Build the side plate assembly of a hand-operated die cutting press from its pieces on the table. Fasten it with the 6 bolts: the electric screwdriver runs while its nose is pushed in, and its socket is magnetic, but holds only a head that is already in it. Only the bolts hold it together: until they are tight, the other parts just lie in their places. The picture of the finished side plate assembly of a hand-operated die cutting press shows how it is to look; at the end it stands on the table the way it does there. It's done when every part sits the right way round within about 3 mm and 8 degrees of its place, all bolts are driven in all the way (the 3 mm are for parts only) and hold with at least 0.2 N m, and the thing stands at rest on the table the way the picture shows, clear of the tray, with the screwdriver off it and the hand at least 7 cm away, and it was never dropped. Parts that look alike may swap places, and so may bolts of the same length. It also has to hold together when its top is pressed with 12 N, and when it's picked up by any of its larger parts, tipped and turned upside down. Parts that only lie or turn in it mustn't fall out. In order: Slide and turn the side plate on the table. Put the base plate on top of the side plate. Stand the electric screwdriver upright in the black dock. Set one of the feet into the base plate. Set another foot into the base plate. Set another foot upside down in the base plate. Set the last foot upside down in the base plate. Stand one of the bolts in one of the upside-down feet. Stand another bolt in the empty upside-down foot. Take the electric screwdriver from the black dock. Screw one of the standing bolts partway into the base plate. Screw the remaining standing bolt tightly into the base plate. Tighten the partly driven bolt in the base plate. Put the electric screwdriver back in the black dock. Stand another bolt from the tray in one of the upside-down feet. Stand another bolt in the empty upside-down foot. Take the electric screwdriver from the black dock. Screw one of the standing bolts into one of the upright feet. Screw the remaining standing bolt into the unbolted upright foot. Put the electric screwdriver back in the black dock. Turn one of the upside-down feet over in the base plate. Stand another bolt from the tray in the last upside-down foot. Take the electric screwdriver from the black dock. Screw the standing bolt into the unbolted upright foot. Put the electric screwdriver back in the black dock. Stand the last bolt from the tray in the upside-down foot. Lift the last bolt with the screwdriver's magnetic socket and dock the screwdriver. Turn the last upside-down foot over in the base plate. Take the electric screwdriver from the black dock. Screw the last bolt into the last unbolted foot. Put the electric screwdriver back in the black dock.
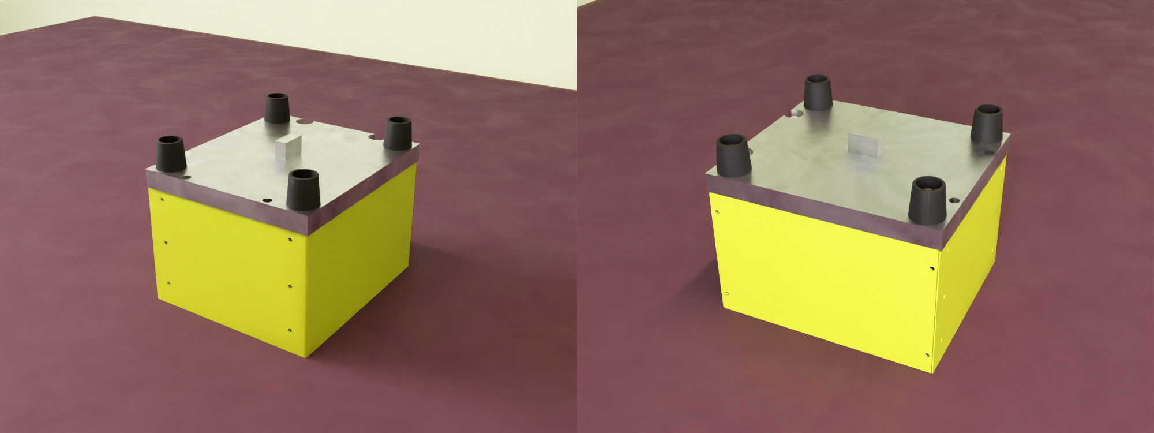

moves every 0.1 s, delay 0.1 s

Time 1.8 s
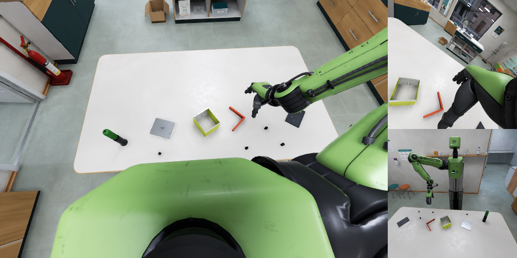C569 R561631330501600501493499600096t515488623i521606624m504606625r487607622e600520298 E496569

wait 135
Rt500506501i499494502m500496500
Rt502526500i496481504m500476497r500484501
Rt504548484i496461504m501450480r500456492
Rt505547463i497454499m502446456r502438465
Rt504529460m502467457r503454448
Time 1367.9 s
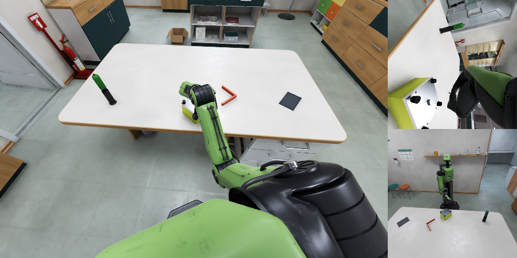C556 R499622382532572562414494551000t518540606i519554607m506544569r490541561e530630289 E478556

R502500500
R502501500500500500500
hold
R501500500500500500500
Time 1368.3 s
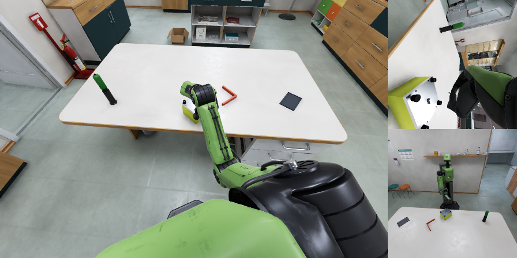C556 R501622382533571562415494552000t518540606i519554607m506544569r490541561e531630289 E478556

hold
R500502500 B500500500
R501510499499500500500
R504519498498501499500
R508528497497501499500
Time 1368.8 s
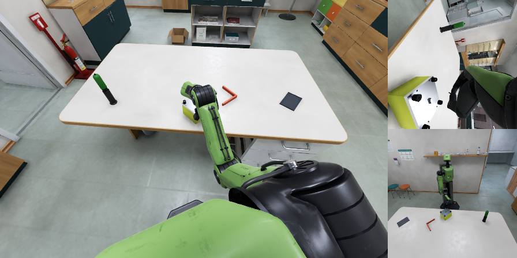C556 R501624382533572562415494552000t518540606i519554607m506544569r490541561e532630288 E478556

R509532497496502498500
R509527497
R506518498498501499500
R503509499
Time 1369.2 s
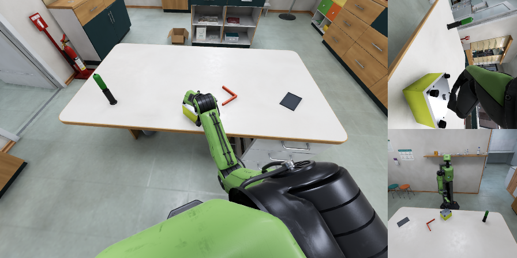C556 R505636381536574558416498554000t518540606i519554607m506544569r490541561e536632284 E478556

hold
hold
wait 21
R500501499
R499503498
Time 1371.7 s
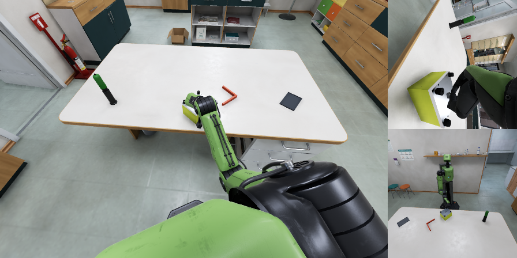C556 R505638380536574557416499554000t518540606i519554607m506544569r490541561e537633283 E478556

R499506497
R500507496
R500507497499500500500
R499505499
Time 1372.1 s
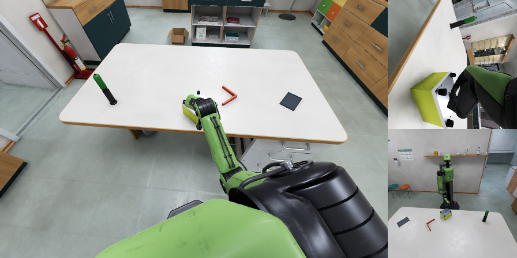C556 R505640379536574557416499554000t518540606i519554607m506544569r490541561e537633281 E478556

R498503501
R499502502
hold
hold
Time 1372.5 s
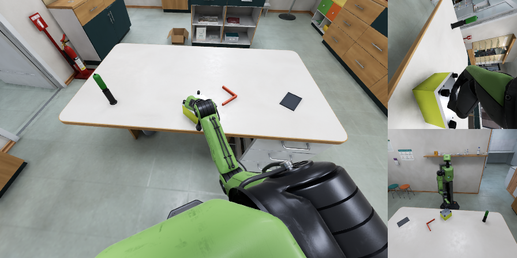C556 R505642379536575556416500554000t518540606i519554607m506544569r490541561e537633281 E478556

hold
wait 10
R500501502
R500502503
R501502504
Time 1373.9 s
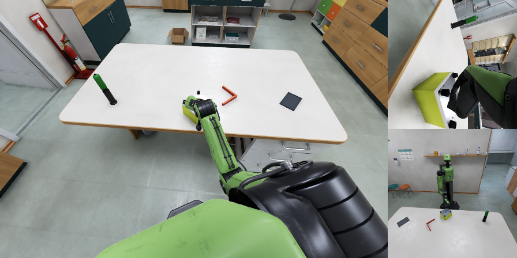C556 R505642380536575556416500554000t518540606i519554607m506544569r490541561e537633281 E478556

R501501503501500499500
R500500501504497498500
R499500500508494496500
R498500499509493495500
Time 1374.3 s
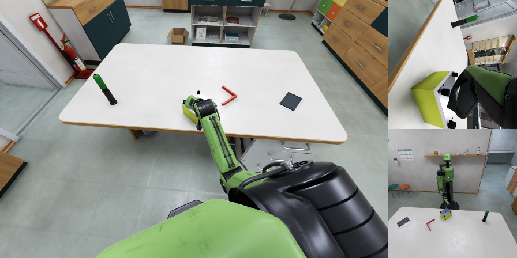C556 R505643381536573558415500553000t518540606i519554607m506544569r490541561e537633281 E478556

R499500498509493495500
R499501498510494495500
R499501498510494495500
R499500498510494496500
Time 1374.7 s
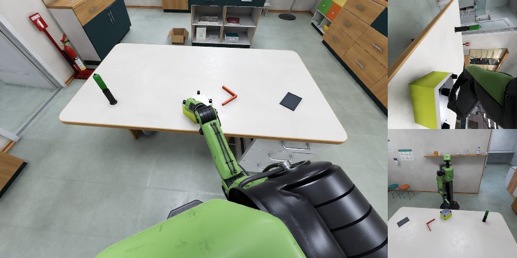C556 R505642381534561571410499544000t518540606i519554607m506544569r490541561e539635276 E478556

R499500498510495496500
R499501497509495496500
R500501498509496496500
R500502498510496496500
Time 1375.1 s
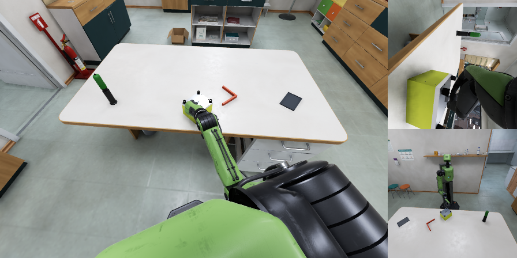C556 R504642380532548582407499537000t518540606i519554607m506544569r490541561e541636270 E478556

R500502498510496496500
R500502498510496497500
R500501498509497497500
R500501499506498498500
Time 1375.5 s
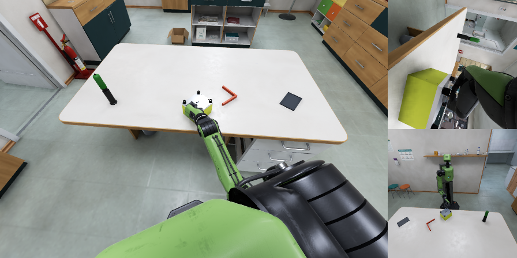C556 R504642380529534589405499531000t518540606i519554607m506544569r490541561e542637265 E478556

hold
hold
hold
hold
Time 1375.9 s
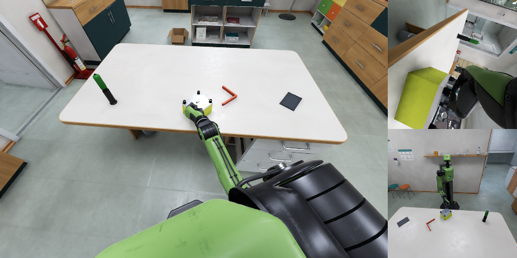C556 R504642380528528592405500530000t518540606i519554607m506544569r490541561e543637264 E478556

hold
hold
hold
hold
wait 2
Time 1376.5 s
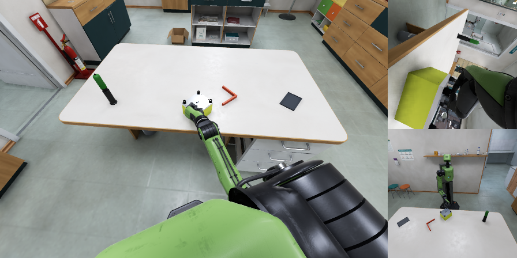C556 R504642380528529592405500530000t518540606i519554607m506544569r490541561e543637264 E478556

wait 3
Rt500499500i500501500
Rt500498500i500502500
Rt500495500i499505500m500500501r500500501
Rt500493500i499507500m500500503r500500503
Rt500494501m500500504r500500503
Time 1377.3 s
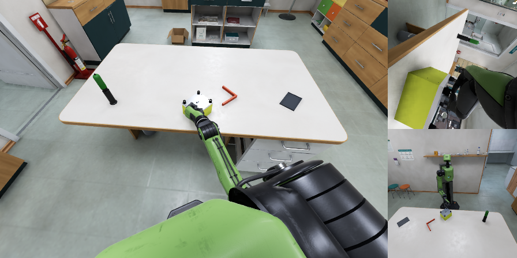C556 R504642380528529592405500530000t518538606i519556607m506544570r490541561e543637264 E478556

Rr500500503
Rt500498500i500502500m500500502
R500500502501500499500
R500499504503500499500t500498500
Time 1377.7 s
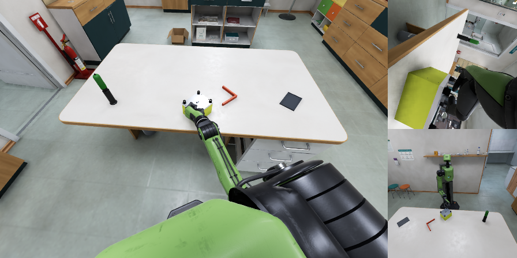C556 R504642380528529592405500530005t518532606i518562607m506544573r490541565e543637264 E478556

R501498507505499499500
R503498508507499498500r500499501
R503498508506499498500
R502499507505499498500
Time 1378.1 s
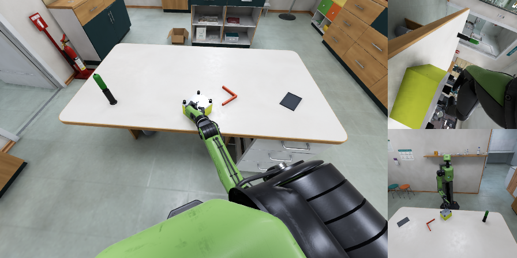C556 R505641383528522594404500529007t518531606i518563607m506544574r490540566e544637265 E478556

hold
R500500501
hold
Rt500505500i500496501
hold
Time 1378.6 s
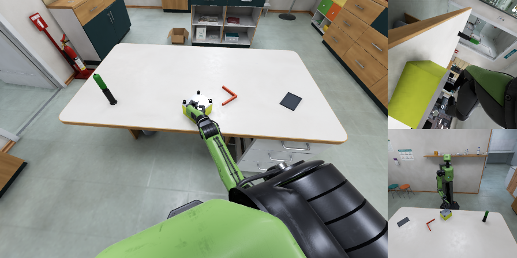C556 R505641384528517595404500528007t518531606i518563607m506544574r490540566e544637266 E478556

Ri501495500
Rt500502500i501494500
hold
Rt500502500i500495500
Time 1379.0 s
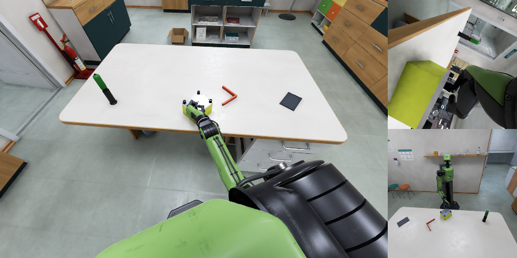C556 R505641384528517595404500528000t518536607i519557608m506544574r490540566e544637266 E478556

Rt500502500i500496500
Rt500503500
Rt500504500
R500500499t500505500i500499499
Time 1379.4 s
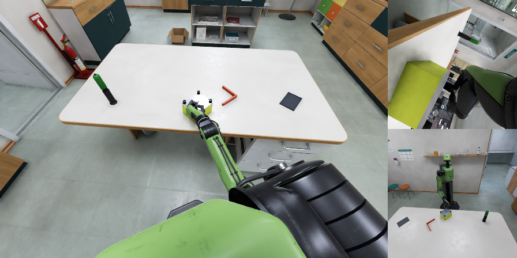C556 R505641384528517595404500528000t518538607i519552609m506544574r490540566e544637266 E478556

Rt500500499
R499500498t500501498i501497498m500500499r500501498
R498500498t500501498m500500497
R498500498r500500497
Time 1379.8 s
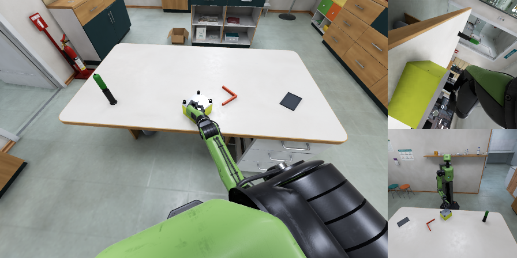C556 R505641384528517595404500528000t517539606i519552608m506544574r490540566e544637265 E478556

R499500498m500500497r500500497
R500500498
R500500498
hold
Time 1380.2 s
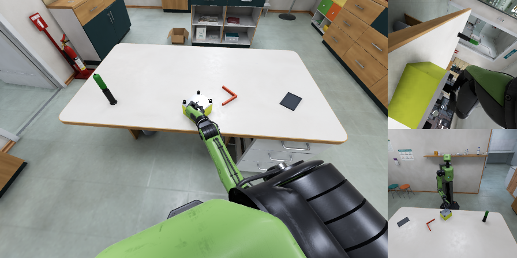C556 R505641383527517595404500528000t517540606i520551608m506544570r490541562e544637265 E478556

R500501499
R500501498
R500500498
hold
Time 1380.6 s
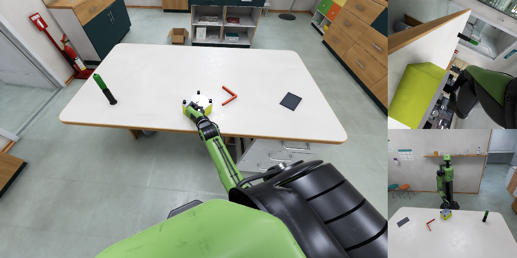C556 R505641382527517595404500528000t517540606i520551608m506544570r490541562e544637264 E478556

hold
hold
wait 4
R499498500
R499496500
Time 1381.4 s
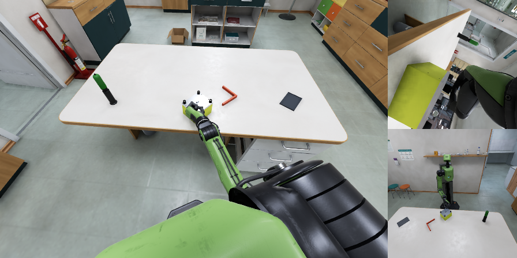C556 R505641382527517595404500528000t517540606i520551608m506544570r490541562e544637264 E478556

R499494500499500501500
R500493500497501501500
R500492500493502502500
R499492500489503504500
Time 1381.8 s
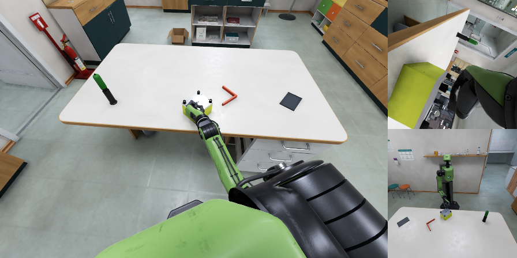C556 R505639382528521594404500528000t517540606i520551608m506544570r490541562e544637265 E478556

R499493499486504505500
R499494498484505505500
R499493498483506506500
R499494498483507507500
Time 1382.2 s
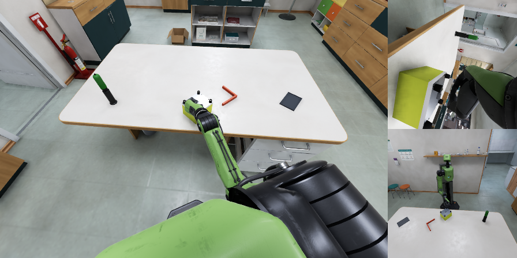C556 R504637381531542585406500535000t517540606i520551608m506544570r490541562e541636269 E478556

R500494498484508507500
R499494498485508507500
R499494498486508507500
R499495498487508507500
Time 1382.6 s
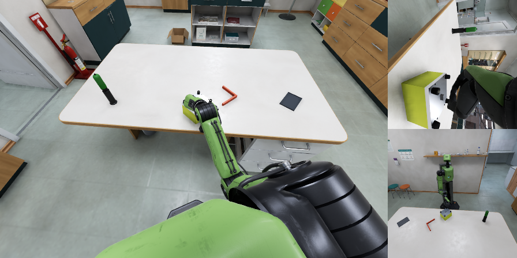C556 R504635380535563569411499545000t517540606i520551608m506544570r490541562e538634277 E478556

R499496498490507505500
R500497498494505504500
R500499499497502502500
hold
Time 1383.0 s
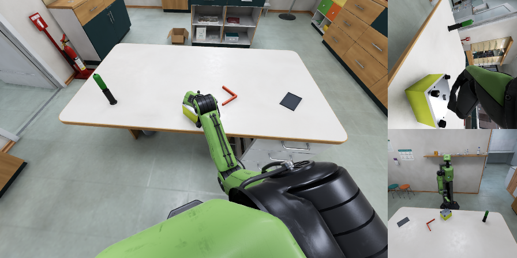C556 R504634378535574558415499553000t517540606i520551608m506544570r490541562e535632283 E478556

hold
R500499500500500500500
hold
hold
hold
